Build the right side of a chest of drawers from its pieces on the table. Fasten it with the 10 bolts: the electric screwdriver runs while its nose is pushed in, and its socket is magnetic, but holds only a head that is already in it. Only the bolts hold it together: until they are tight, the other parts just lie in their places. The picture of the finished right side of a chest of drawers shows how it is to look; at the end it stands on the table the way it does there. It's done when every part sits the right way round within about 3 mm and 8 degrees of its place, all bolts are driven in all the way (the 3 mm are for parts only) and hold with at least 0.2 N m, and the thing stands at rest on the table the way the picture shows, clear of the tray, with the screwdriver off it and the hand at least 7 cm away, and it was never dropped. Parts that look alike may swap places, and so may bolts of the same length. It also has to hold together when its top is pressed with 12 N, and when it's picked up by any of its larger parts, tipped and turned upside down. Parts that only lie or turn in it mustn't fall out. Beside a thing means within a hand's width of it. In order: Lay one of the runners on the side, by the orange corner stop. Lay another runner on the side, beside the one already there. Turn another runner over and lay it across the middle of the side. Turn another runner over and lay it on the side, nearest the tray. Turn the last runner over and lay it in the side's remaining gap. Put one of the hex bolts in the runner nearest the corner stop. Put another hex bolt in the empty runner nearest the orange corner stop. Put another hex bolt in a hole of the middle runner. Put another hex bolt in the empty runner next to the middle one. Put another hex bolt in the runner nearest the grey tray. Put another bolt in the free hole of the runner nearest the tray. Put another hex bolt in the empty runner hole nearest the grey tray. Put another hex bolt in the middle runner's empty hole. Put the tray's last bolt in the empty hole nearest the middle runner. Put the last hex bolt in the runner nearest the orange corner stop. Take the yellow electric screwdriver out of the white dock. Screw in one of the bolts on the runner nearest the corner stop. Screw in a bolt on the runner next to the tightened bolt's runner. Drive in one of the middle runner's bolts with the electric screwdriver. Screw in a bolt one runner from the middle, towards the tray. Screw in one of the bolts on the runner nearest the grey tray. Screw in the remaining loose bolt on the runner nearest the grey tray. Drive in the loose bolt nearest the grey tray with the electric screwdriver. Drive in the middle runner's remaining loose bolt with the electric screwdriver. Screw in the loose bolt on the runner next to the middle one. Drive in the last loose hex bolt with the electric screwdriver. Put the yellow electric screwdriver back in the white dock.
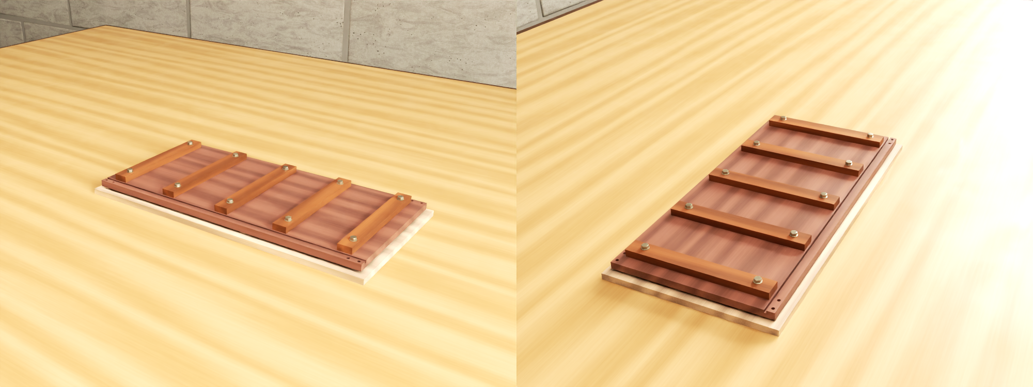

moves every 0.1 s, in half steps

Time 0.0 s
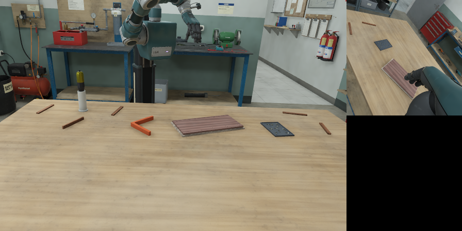C522 R528538624500600500551500414096t515488623i521606624m504606625r487607622l472604602e469487577

R500500504
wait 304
B500500495
B500500484
B500500468
B500500453
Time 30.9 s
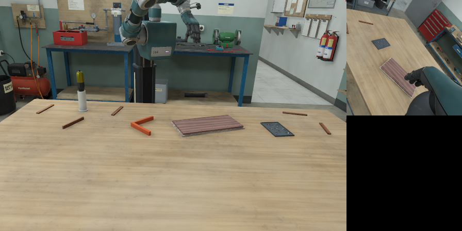C522 R526538621500600500547500412096t515488623i521606624m504606625r487607622l472604602e465487577

B500500441
B500500431
B500500425
B500500421
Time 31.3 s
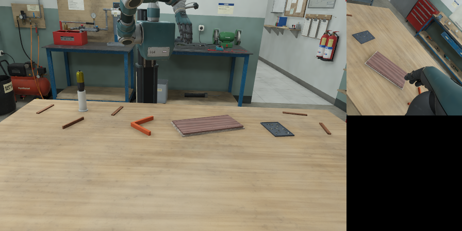C522 R517538613500600500533500406096t515488623i521606624m504606625r487607622l472604602e447487579

B500500422
B500500425
R502500502 B500500433
B500500443
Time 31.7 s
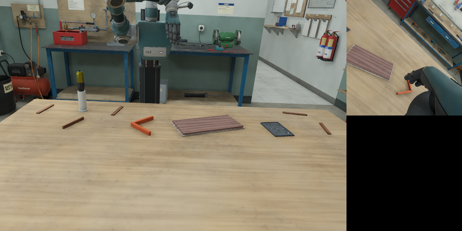C522 R501538603500600500510500401096t515488623i521606624m504606625r487607622l472604602e428487585

B500500455
B500500469
B500500485
hold
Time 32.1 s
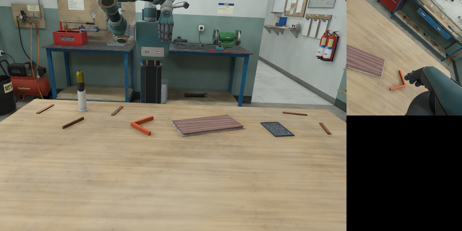C522 R494538599500600500500500400096t515488623i521606624m504606625r487607622l472604602e420487589

hold
hold
hold
hold
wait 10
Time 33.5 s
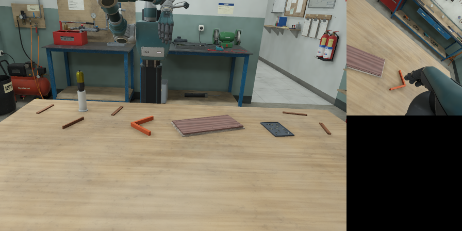C522 R495538600500600500501500400096t515488623i521606624m504606625r487607622l472604602e420487589

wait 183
Ri499500500m500493500r500499500
Ri497500500m500467494r500480501l501492504
Ri495500500m501444473r501448487l503463506
Ri495500500m502448456r502437457l507439486
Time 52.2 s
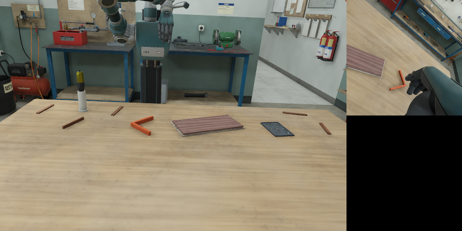C522 R495538600500600500501500400080t515488623i517605624m505561611r488570617l473581609e420487589

Rm501471460r502456447l507445457
Rm501491478r502484459l505472452
Rm501498493r501498486l501496471
Rm501499494r500500498l500501491
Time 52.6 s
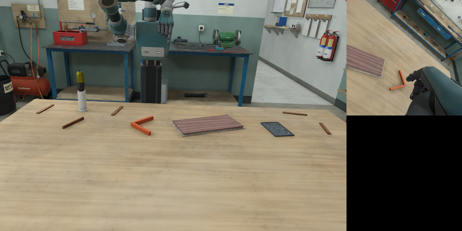C522 R495538600500600500501500400072t515488623i515605624m506543579r490539569l479539562e420487589

Rm500500495r500500498l500500498
Rr500501496l500500498
hold
hold
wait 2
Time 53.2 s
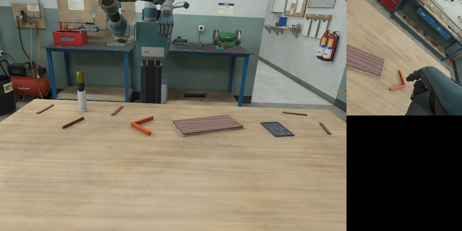C522 R495538600500600500501500400072t515488623i515605624m506544574r490540566l479539559e420487589

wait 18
B500501500
B497507500
B493519500
B487534499
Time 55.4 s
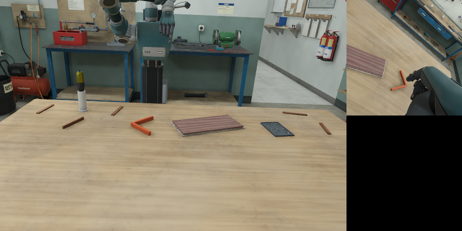C522 R498538601501600500501500400072t515488623i515605624m506544574r490540566l479539559e423487590

B483547499
B479556498
B477560498
B476561498
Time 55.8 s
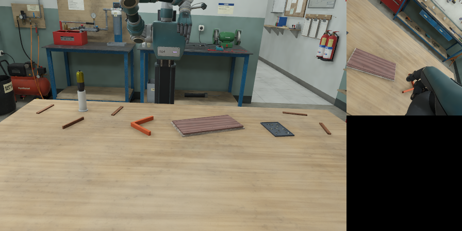C522 R522538610500600500500500400072t515488623i515605624m506544574r490540566l479539559e444486598

B478558499
B481552499
B485542499
B489529499
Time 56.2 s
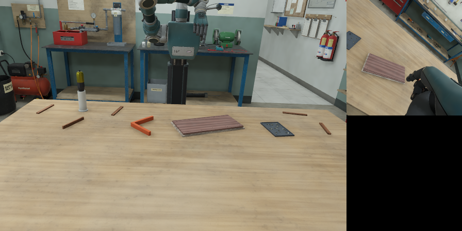C522 R540538617500600500500500400072t515488623i515605624m506544574r490540566l479539559e464487606

B494514499
hold
hold
hold
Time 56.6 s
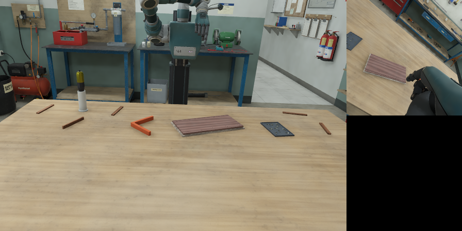C522 R542538618500600500500500400072t515488623i515605624m506544574r490540566l479539559e467487608

hold
hold
hold
hold
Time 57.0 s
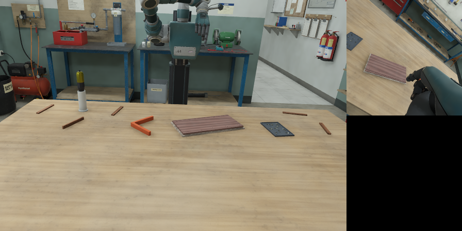C522 R543538618500600500500500400072t515488623i515605624m506544574r490540566l479539559e468487608

hold
hold
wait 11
R500500502t500503501i500492502
R484496495500508500500t500508502i500486502e479486513
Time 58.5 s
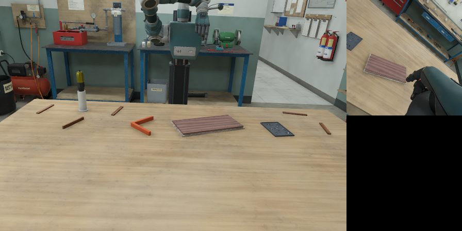C522 R542538618500600500499500400069t515489623i515601625m506544574r490540566l479539559e468487608

R463494486500516500500t500511501i500484497e458470529
R436508478498528500500t500512501i500488494e437458546
R418528473500536500500t500509498i500490487e430458555
R412542468500540500500t500509493i501489485
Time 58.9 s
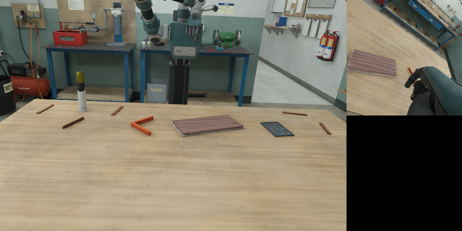C522 R529541613500600500479500402045t515503624i515583616m506544574r490540566l479539559e457479616

R416548468500540500500t500511487i501489489e445506516
R418556469500540502500t500511484i501490495
R416558474500542502500t501511488i501491499
R416558474498540502500t501511493i501495499
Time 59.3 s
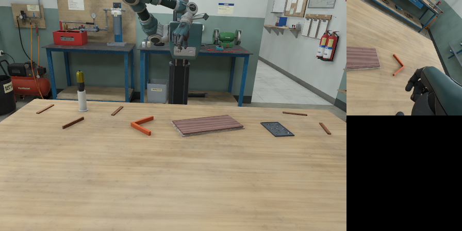C522 R511552606500600500452500412025t516517608i517570608m506544574r490540566l479539559e445482617

R416558474498540502500t501510498i500496500
R420560471498538502500t500501499i501496499e454522507
R420562471500538502500t500506498i502489496m500500497r500500498l500500498e459512515
R420560471498538502500t501514495i503483491r500500497
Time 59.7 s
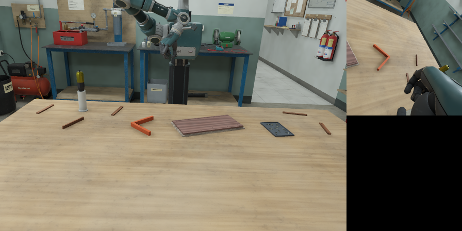C522 R494564600500600500431500428013t517525606i518562605m506544573r490540565l479539558e436487618

R420560471498540502500t502521492i503482490m500500497r500500497l501500497
R418562469500538500500t500499502i498509504m500500502r500500502l500500502
R418562469500538500500t500491504m500500503r500500502l500500502
R418562473498538502500i496515507l500500502
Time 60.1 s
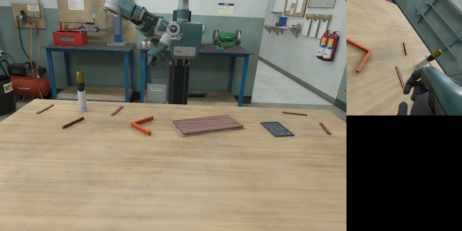C522 R477577593500600500414500449010t517529606i518565607m506543574r490540565l478539559e426496619

R422562473498538502500i497505501r500500501
R422566473498536502500
R422568473500536502500
R422570473500536502500
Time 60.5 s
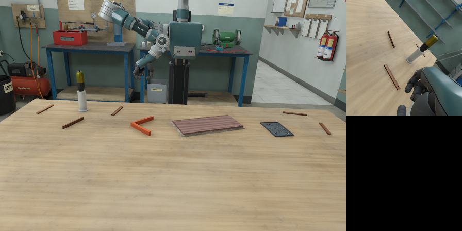C522 R461591587499600500404499472014t517526606i517567607m506543574r490540566l479539559e418507620

R424568473498536502500
R426570473498536502500e465566510
R426572473498536500500
R424576473500534500500e469574512
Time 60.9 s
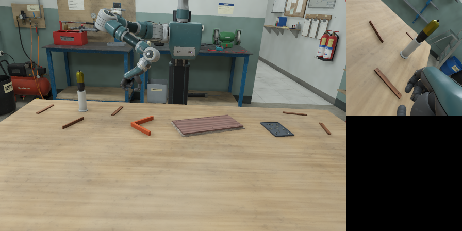C522 R446605581499600500400499497014t517526606i517567607m506543574r490540566l479539559e411519622

R426574473500532500500
R432576474500530502500e484564505
R440574476498528502500
R457562485498520502500
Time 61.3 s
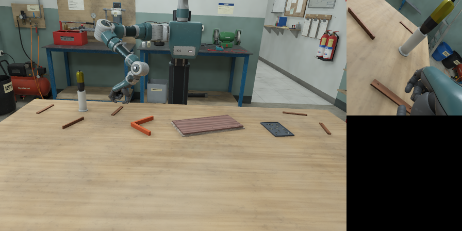C522 R432621576498600501402498518014t517526606i517567607m506543574r490540566l479539559e408531622

R475542492498512500500
R492520499
R500506500
hold
hold
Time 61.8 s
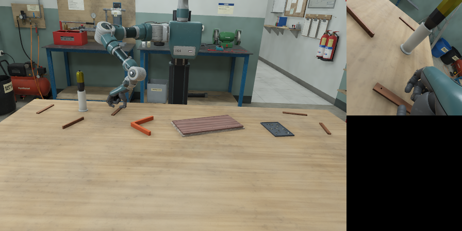C522 R430625575498600501402498521014t517526606i517567607m506543574r490540566l479539559e409534622

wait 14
R502502502
R502508504e496516504
R504512506
R503514508500502502500e496524504
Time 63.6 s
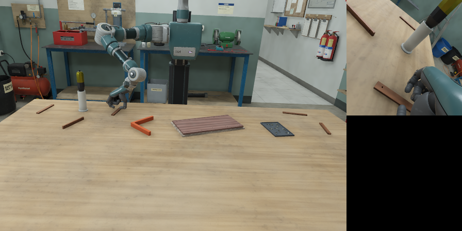C522 R430626575498600501402498521014t517526606i517567607m506543574r490540566l479539559e408537622

R502512506
R502514504
R502508502
R502506502
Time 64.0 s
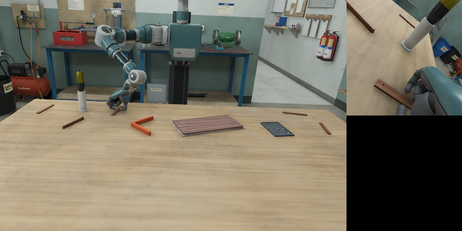C522 R430629576498600501402497522014t517526606i517567607m506543574r490540566l479539559e409539622

hold
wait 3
R502500502
R502502502
R502504502
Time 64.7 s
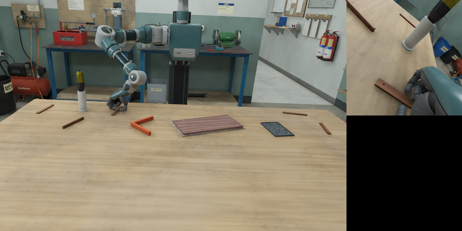C522 R430630576498600501402498522014t517526606i517567607m506543574r490540566l479539559e409539621

R502504502
R502504502
R502504502
Rt500503500i500499500
R500504502t500502500i500498500m500500499r500500499
R500504502500500500500t500505499i501496499m500500497r500500497l500500498
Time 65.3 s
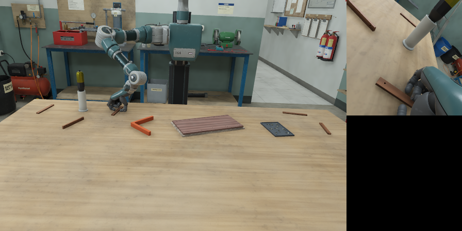C522 R430630576498600500402498522013t517527606i517567607m506543574r490540566l479539559e409540621

Ri501495499l501500497
Rt501505499m500500497r500500497
Ri500497499m500500497r500500497l501501497
Rt500503500i500497500m500500497r500500497
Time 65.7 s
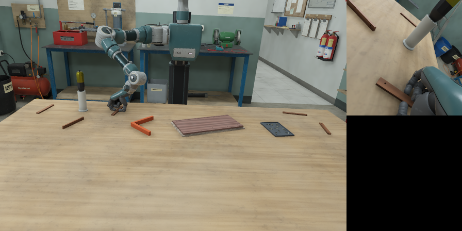C522 R430631576498600500402498522006t518532604i518562606m506543570r490540562l479539556e409540621

R502504504t500502500i500497500m500500497r500500497l500500498
Rt500503500i500497500m500500497r500500497l500500498
Ri500497500m500500497l500500498
Rt500503500i500496500m500500497r500501497l500501498
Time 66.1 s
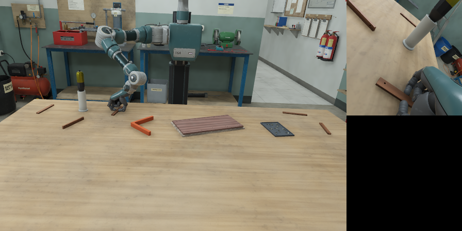C522 R430631576498600500402498522003t518534605i518561606m506544566r490540559l479540553e409540621

Rm500500497l500501498
Rt501504499m500501498
Ri501496499r499501499l500501499
R502504502m500501499
Ri501495499r499502499
Rt500504499
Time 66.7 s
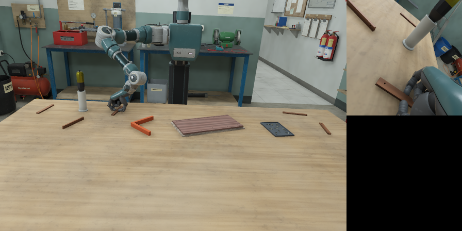C522 R430631576498600500402498522003t518534605i519560607m506545563r490542556l478542551e409540621

hold
hold
Re472630560
hold
hold
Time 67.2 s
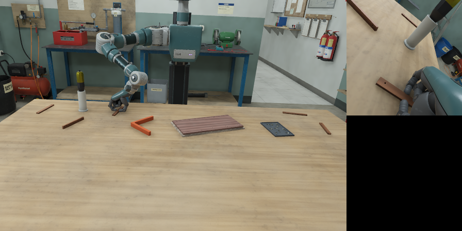C522 R431631576498600500402498521003t518535605i519561606m506545563r490543556l478542551e406552626

Ri500495499
Ri500497499
hold
hold
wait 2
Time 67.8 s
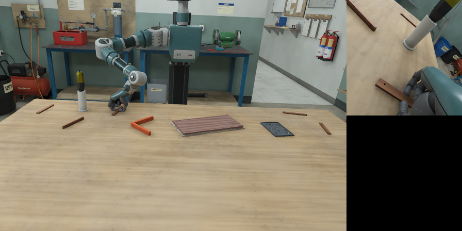C522 R430631576498600500402498522003t517534605i518560607m506545563r490543556l478542551e405556628

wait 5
R500502504500500500500
R506488502
R518472495500496500500
R541454479500492500500t501506498i501495498
R564448466500488500500
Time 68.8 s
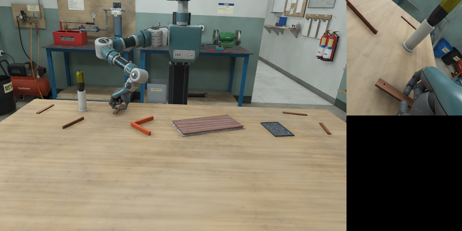C522 R433626574498600500402498519003t518534606i518560607m506545563r490543556l478542551e406555626

R581452456500486500500
R589462454500484500500e554482436
R593470452500482500500e563462430
R593472452500482500500e570452431
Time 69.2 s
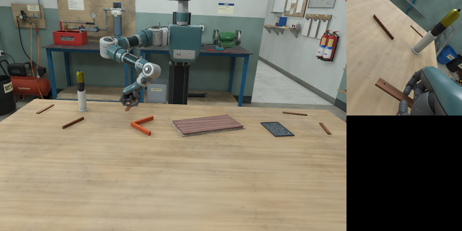C522 R451618565498600500400498508003t518535606i518560608m506545563r490543556l478542551e417551614

R593478452500482500500e574454435
R593484450500482500500
R591488448500482500500e579486449
R593486448498484500500
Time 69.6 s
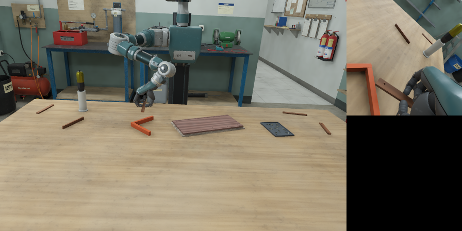C522 R469615554498600500400498496003t518535606i518560608m506545563r490543556l478542551e432545602

R593490450498482500500
R595496452500482500500
R593502452500482500500e588504470
R593506450498482500500
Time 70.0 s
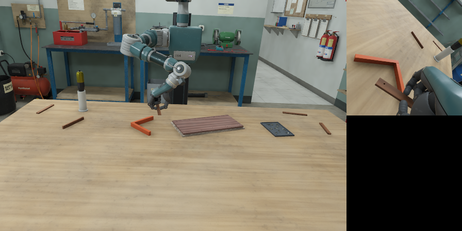C522 R488614544497600501401498484003t518535606i518560608m506545563r490543556l478542551e449545595

R591508450498482500500
R591516450498482500500
R585524450498484498500t500505498
R577534457498484498500
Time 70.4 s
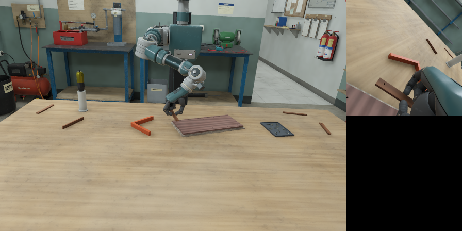C522 R506617533498600500404498472003t518535606i518560608m506545563r490543556l478542551e469548592

R554538470498488500500
R533534482
R512522493498498500500
R504510500
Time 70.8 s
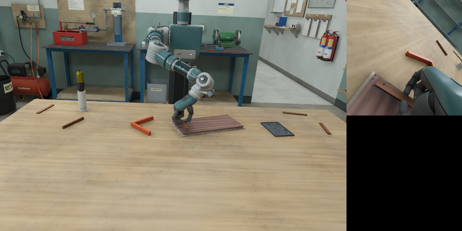C522 R514623529498600500406498467003t517535606i518560608m506545563r490543556l478542551e480553592

hold
hold
hold
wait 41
Ri501494497
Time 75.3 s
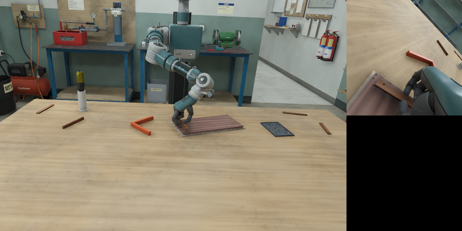C522 R514624529498600499406498467003t517535606i518560608m506545563r490543556l478542551e480553592

R502500500
R502500500498500498500
R502502500
R500502500498500498500
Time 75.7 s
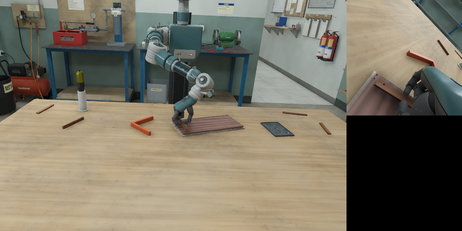C522 R514624528499600498406498467003t517535606i518560608m506545563r490543556l478542551e479554592

R502502500498500498500
R502500502496500498500
R502500502496500498500
R502502500
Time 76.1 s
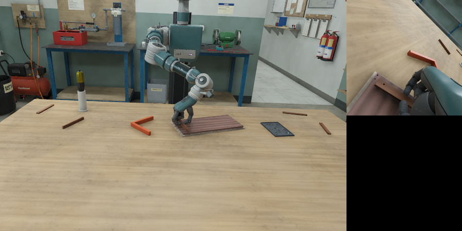C522 R514625528500600496406499467003t517535606i518560608m506545563r490543556l478542551e478554592

R502502498498500498500
R502502498498500498500
R502500500498500498500
R502500502498500498500
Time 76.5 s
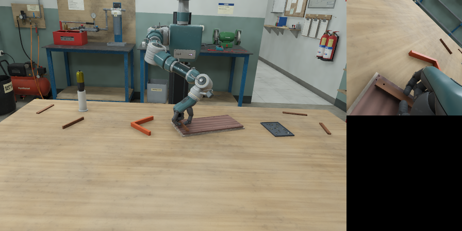C522 R514625527501600495406499467003t517535606i518560608m506545563r490543556l478542551e478554592

hold
hold
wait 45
R500500502
R500502502
